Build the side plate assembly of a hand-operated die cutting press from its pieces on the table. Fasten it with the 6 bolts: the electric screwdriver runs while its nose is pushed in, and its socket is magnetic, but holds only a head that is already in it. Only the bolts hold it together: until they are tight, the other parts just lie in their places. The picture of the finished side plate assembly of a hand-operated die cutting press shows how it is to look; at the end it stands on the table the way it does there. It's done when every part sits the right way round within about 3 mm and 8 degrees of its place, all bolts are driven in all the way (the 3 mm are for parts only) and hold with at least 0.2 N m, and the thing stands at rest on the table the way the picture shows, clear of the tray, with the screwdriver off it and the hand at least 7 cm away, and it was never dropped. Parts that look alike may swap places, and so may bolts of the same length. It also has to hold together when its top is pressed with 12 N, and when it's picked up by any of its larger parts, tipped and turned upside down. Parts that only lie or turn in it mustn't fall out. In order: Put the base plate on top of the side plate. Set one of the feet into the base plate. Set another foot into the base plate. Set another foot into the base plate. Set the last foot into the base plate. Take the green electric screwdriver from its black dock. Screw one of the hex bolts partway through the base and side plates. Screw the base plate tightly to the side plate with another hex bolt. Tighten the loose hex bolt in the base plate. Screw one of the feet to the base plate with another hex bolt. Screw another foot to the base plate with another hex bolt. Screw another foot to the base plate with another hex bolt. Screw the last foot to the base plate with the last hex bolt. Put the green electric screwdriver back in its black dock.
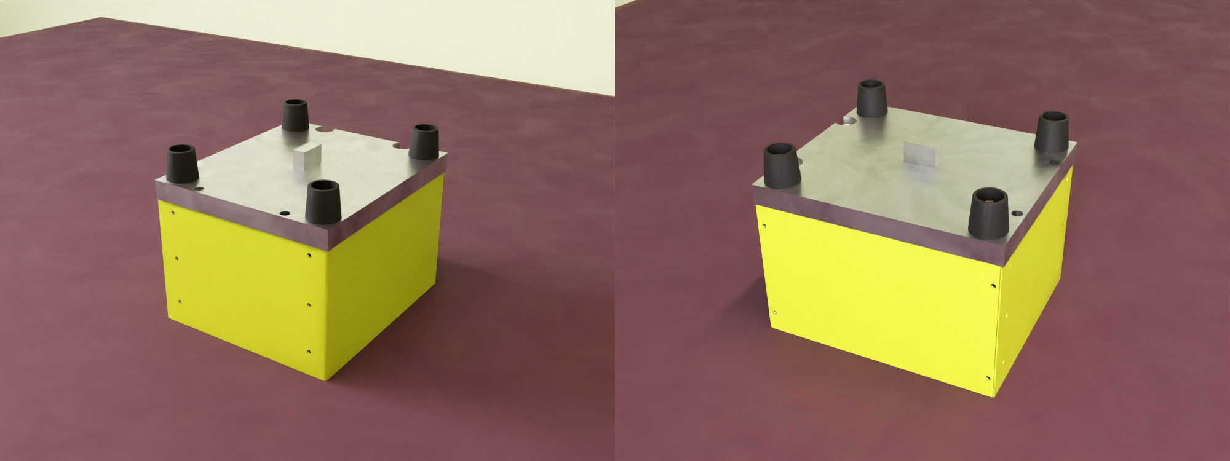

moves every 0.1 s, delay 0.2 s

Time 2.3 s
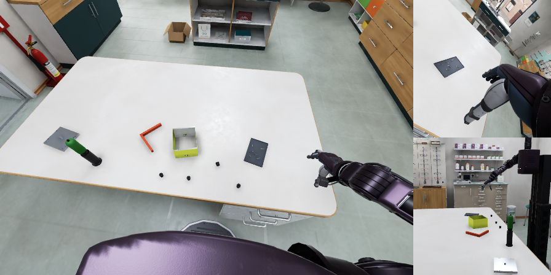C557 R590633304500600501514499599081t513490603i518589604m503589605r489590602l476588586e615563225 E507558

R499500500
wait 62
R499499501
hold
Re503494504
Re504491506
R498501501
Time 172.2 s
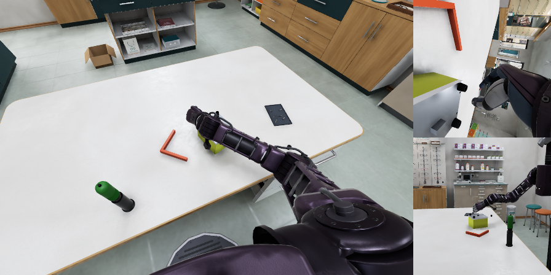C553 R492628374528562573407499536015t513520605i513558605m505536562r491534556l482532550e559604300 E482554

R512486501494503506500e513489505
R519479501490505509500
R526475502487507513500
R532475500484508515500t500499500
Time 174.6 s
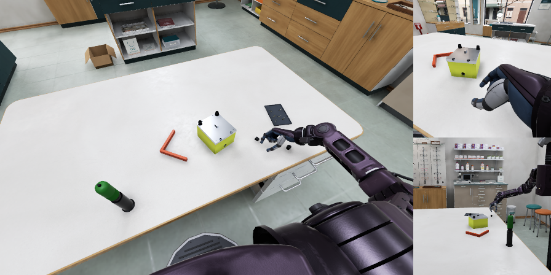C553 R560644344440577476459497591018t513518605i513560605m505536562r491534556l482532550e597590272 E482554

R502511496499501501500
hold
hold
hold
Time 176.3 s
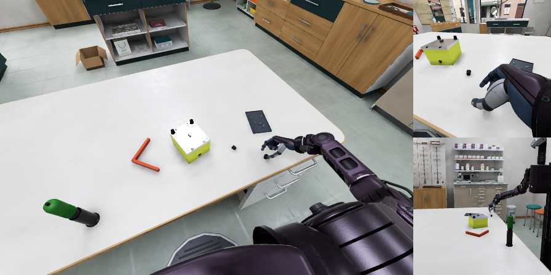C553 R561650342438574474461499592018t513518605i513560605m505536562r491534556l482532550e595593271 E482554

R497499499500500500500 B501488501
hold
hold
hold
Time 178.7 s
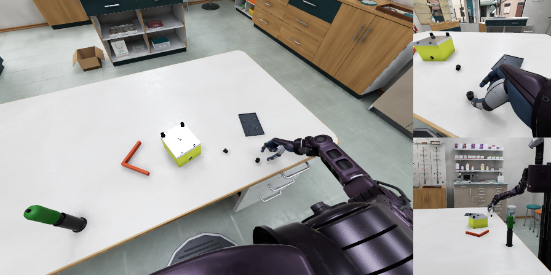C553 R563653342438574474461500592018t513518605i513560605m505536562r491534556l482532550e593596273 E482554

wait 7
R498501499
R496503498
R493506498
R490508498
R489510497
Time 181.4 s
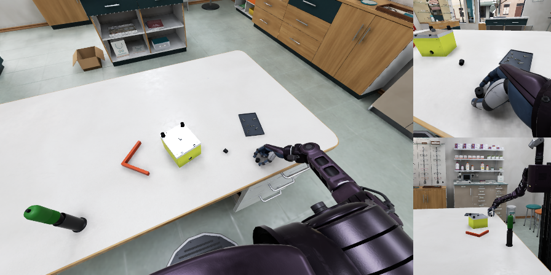C553 R556662340438574475462499592017t513518605i513560605m505536562r491534556l482532550e589601272 E482554

Rt500505500i500495500
Rt500504500
Rt500504500i500495500
Rt500505500i501495500
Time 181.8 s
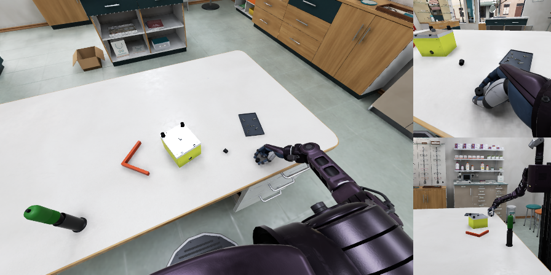C553 R556662340438574475462499592008t513525605i513555605m505536562r491534556l482532550e589601272 E482554

Rt500503499i500497499r500500499
Rt500508497i501493497m500500498r500500498l500501498
Rm500500497r500500497l500500498
Rt501509498i501492498l500500498
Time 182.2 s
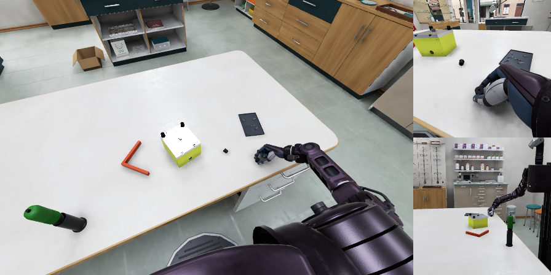C553 R556662340438574475462499592006t513526605i513553606m505536562r491534555l482532550e589601272 E482554

Rt501508498m500500497r500500498l500500498
Rr500500498
Rm500500497r500500498l501501498
Rr500500498
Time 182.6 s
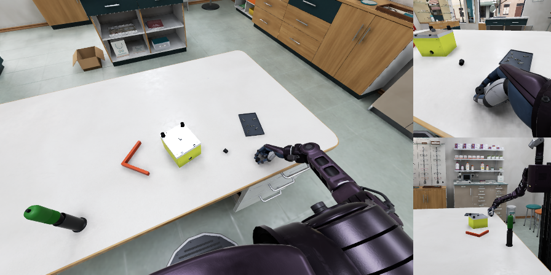C553 R556662340438574475462499592005t513527604i513553605m506537558r491533552l482533547e589601272 E482554

Rm500500497r500501498l500501498
hold
Rm500501498
R499500500500500499500r500501499
R499499500501500497500
R499498500502500494500r500501499
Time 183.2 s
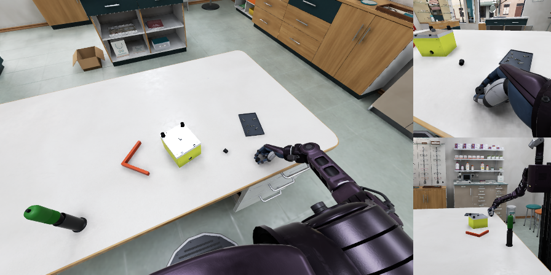C553 R556662340438574475462499592005t513527604i513553605m506537554r491535549l482534544e589601272 E482554

R498497499504500488500
R498496498507499483500
R497495498510499478500t501508498
R496495498511500474500
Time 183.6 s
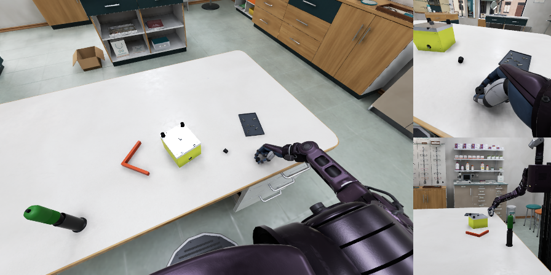C553 R556661340450584479461500592005t513527604i513552605m506538554r492535548l482534544e593597269 E482554

R494495498511500474500e519469507
R493496498511499477500
R493498498511499477500
R495499498512500474500
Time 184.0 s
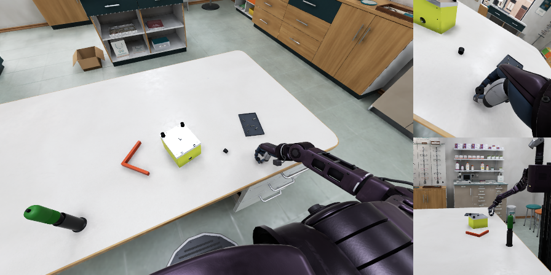C553 R555660340482598492460500592005t513527604i513552605m506538554r492535548l482534544e600587270 E482554

R496499499514501471500
R497501499514501470500
R496502499513501470500
R496504499513500470500
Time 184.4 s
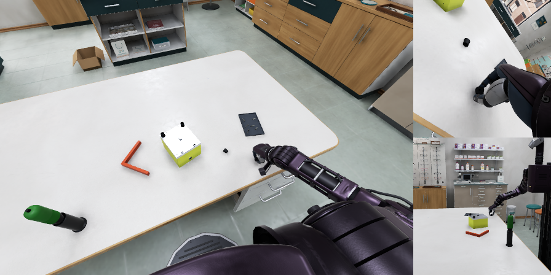C553 R555660340519598510460499592005t513528604i513552605m506538554r492535548l482534544e594598263 E482554

R496504499512500472500
R497505498510500476500
R497504499507500482500
R497503499505500488500
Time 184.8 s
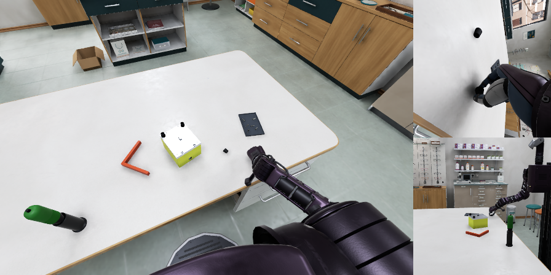C553 R555660340553581524460499592005t513528604i513552605m506538554r492535548l482534544e584609259 E482554

R498502499503500492500
hold
hold
hold
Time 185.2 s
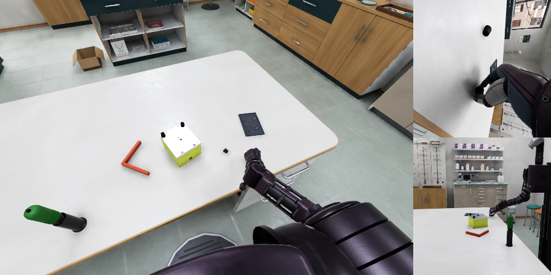C553 R554661340562573528460499591005t513528604i513552605m506538554r492535548l482534544e580612258 E482554

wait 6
Rt501504499i501495499
Rt500501500i500499500
R500500500500500501500t500498500i500502500
R500499500499500503500t500496500i500504500
R501499501497500507500
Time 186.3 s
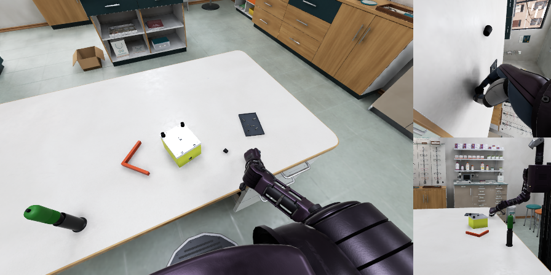C553 R554661340562573528459499591006t513527605i513553606m506538554r492535548l482534544e580612258 E482554

R501499501494501513500t500497500i500502500m500500501r500500501l500500501
R503499501491501520500m500499504r500498502
R504499501488500527500m500499506r500498503
R504498502486499532500m500498504r500498503l501498503
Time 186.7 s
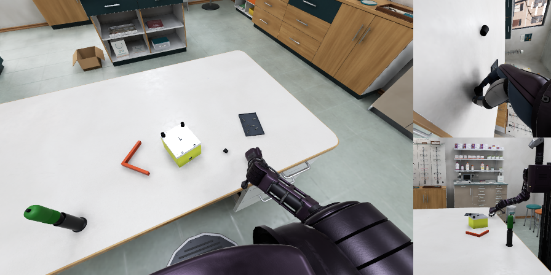C553 R555661340552582523460499592012t513523605i513557606m506538554r492535549l482534545e585608259 E482554

R504499501485500534500t500499500m500499503r500500502
R503499501485500532500m500500502r500500502
R503500501487500528500i500499500l500500501
R502500502489500525500r500500501e517463526
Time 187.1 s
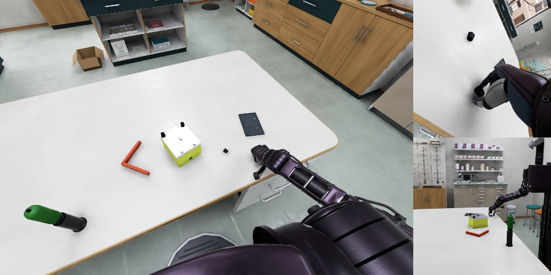C553 R555661340512599506460499592012t512522605i513557606m506535560r492533552l483532547e596595265 E482554

R503500502490501523500r500501501l500500501
R506500502491501520500e503486514
R505501502492501519500r500500501l500500501
R502501501492501519500r500500501
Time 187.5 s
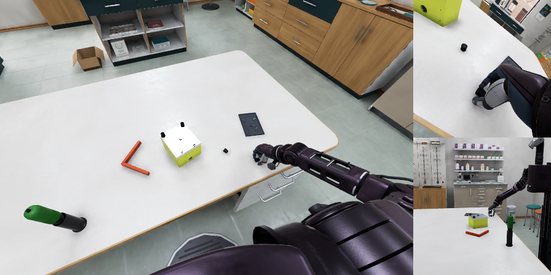C553 R555662340478597491460500592012t513522605i513556606m506536561r492534554l482532548e601584273 E482554

R501502501491500521500
R500502501490500523500
R499502500492500520500
R498502500494500515500
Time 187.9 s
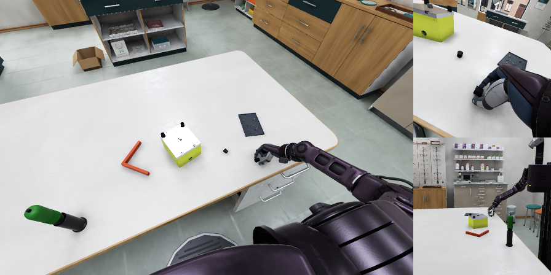C553 R556662341453586480461500592012t513522604i513556606m506536561r492534555l482532549e595594272 E482554

R499501499497499508500
hold
R498500499499500500500
hold
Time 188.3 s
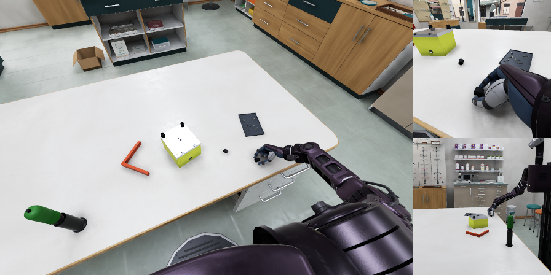C553 R556662340438574474461499592012t513522604i513556606m506536561r492534555l482532549e591598274 E482554

R499500500
Rt499505500i500494500m499501502l500500501
Rt500505500
Rt500505500i501493500
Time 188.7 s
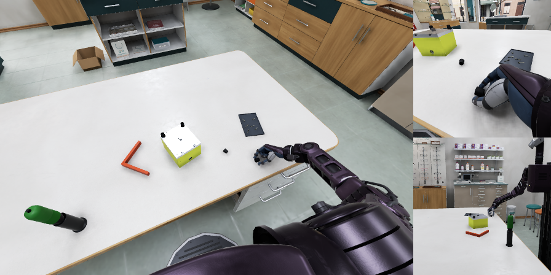C553 R556662340438574474461500592012t513522605i513556606m506536561r492534555l482532549e591598274 E482554

Rt500501499i501497499
Rt500506498i501493497m500500499l500501499
Rt500508498i501491497m500500497r500500497l501500498
Rt500509498i501492498l501500498
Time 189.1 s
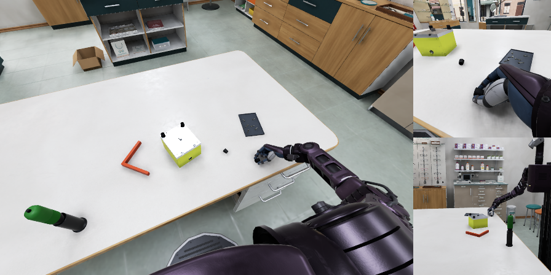C553 R556662340438574474461500592007t513525605i513552606m505537563r492534555l482532550e591598274 E482554

Rt500508498i501493498m500500497l501500498
Rm500500497r500500498l500500498
Rr500500498l500500498
Rm500500497r500500498l500500498
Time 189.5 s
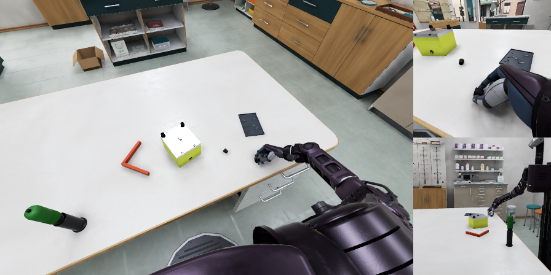C553 R556662340438574474461500592007t513525604i513551605m505537558r492534552l483533547e591598274 E482554

Rr500500498
Rm500500498r500501498l500501499
Rm500500498l500501499
hold
Rr500501499l500501499
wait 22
R499500500501500499500
R499499500502500496500
R498498499504500491500
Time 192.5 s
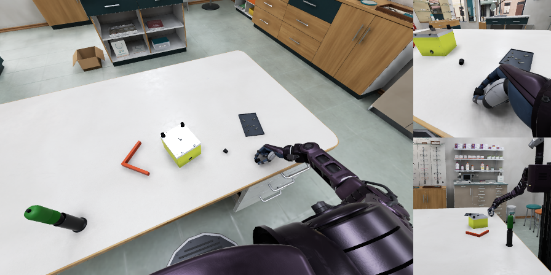C553 R556662340438574474461500592007t513525604i513551605m505537555r492535548l482535544e591598274 E482554

R497497499506500485500
R497496498508500481500
R497495498509500480500t501508498
R496495498509500480500
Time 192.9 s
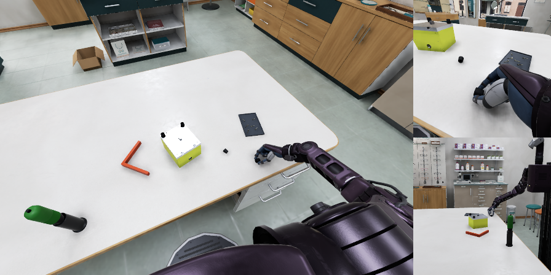C553 R556662340451584479461500592007t513525604i513551605m505537555r492535548l482535544e596592272 E482554

R496496498509500481500
R495496498508499482500
R494497498508499483500e500505492
R495498499508500483500
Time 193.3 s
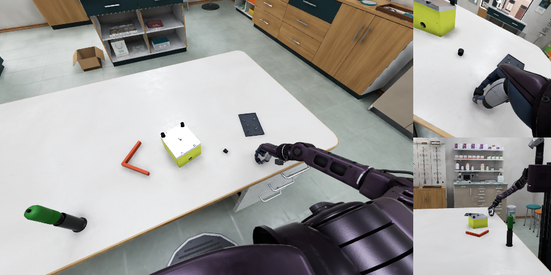C553 R555661340476596490461500592007t513525604i513551605m505537555r492535548l482535544e602582274 E482554

R497499498509500480500
R497499498511500475500
R497499498513500470500
R496498499515501468500
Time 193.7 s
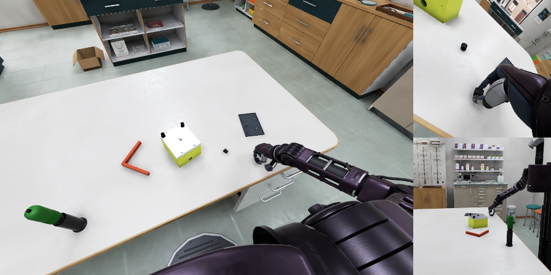C553 R555660340501600501460499591007t513525604i513551605m505537555r492535548l482535544e599590268 E482554

R495498499515500468500
R495499498514500468500
R493498499513499470500
R488496499512497474500
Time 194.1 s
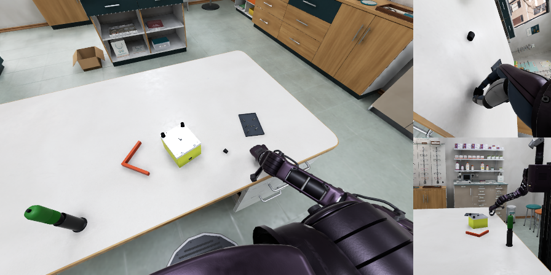C553 R555659340542589520460499592007t513525604i513551605m505537555r492535548l482535544e589604263 E482554

R483494500510494479500
R477492501507491485500
R472489503504488492500
R467486504502485496500
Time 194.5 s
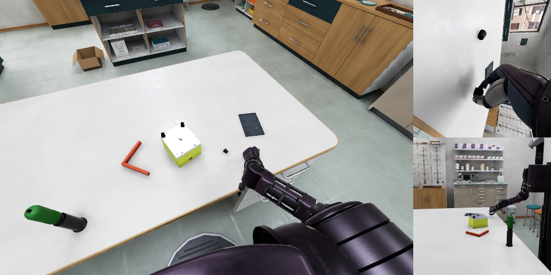C553 R551656340566566535455499589007t513525604i513551605m505537555r492535548l482535544e581611262 E482554

R466484505501484499500
R466485505500483500500
R466485504500483500500
R466486504500483500500
